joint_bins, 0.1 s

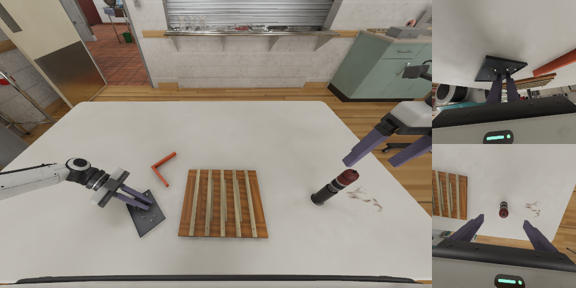R joints 76 81 -58 112 -85 108 -149, 369 -414 275, 0 0 -100, 0 -100 0, 114. L joints 64 65 -105 80 144 -65 58, 347 265 20, -22 -75 -62, 96 -28 0, 12. Torso joints 380. Base. Head 0 48. Camera 149 0 588, 67 0 -74, 0 -100 0

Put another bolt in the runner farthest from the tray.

128 128 128 128 128 128 128 227 128 128 128 128 128 128 128 0 128 128 128 128 128 128
